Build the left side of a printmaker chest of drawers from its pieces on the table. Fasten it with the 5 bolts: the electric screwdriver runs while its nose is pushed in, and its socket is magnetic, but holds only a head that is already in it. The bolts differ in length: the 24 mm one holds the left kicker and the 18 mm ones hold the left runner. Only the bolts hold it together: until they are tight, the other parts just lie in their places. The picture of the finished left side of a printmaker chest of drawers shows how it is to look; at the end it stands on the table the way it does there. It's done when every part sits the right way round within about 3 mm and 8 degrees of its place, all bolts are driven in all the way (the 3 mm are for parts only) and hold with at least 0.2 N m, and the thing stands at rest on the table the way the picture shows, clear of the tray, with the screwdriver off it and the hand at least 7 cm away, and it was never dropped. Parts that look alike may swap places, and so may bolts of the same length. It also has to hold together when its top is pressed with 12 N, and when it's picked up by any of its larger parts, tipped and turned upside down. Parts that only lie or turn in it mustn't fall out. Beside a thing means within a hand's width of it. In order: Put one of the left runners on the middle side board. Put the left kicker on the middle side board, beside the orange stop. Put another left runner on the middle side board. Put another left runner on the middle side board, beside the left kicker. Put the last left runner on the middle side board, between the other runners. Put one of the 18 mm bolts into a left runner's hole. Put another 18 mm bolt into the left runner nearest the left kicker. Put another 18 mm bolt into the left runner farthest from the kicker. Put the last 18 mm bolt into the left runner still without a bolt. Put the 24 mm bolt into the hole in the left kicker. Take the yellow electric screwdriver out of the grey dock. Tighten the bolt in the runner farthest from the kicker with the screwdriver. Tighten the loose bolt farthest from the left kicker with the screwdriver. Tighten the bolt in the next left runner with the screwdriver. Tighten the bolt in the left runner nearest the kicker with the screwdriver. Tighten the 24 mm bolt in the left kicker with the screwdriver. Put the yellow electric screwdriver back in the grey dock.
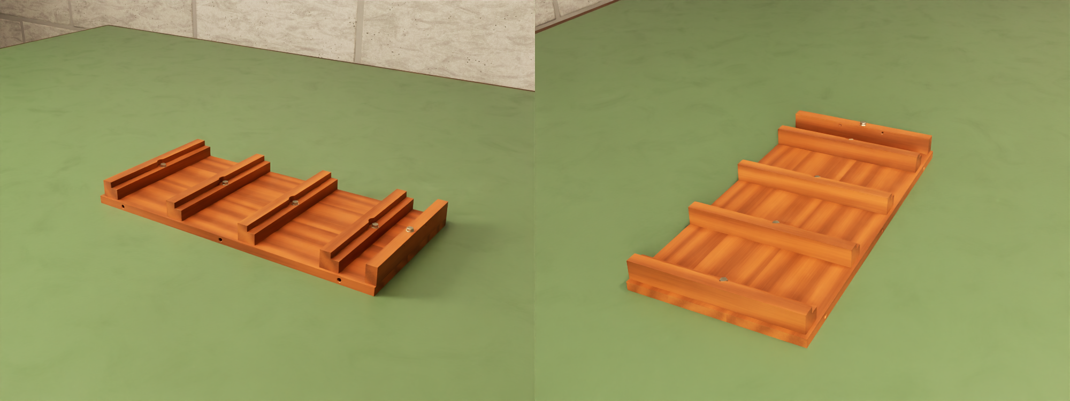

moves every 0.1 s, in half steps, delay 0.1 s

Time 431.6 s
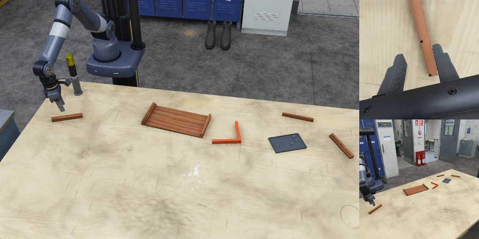C541 R349796609517598504523500403039e363690672

R496514497508502465500
R498516496507502468500
R497518495507502468500
R497518495507502468500
R498518496507502468500
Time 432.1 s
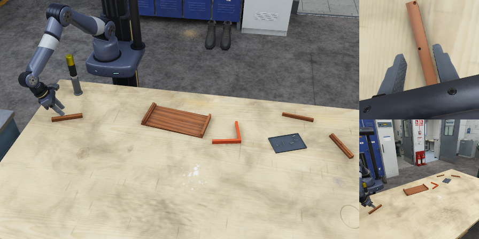C541 R349800607547588511522500402039e352702665

R499518498505502473500
R498520501504502480500
R499522503501500488500
R500524500499500494500
R500518500
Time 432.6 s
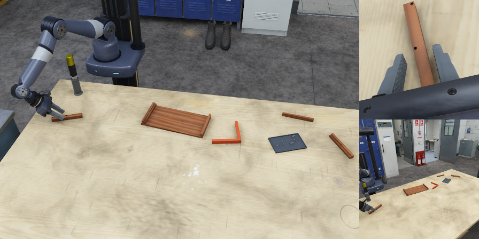C541 R348806607564575514521500402039e345715660

R501514502
hold
hold
hold
hold
hold
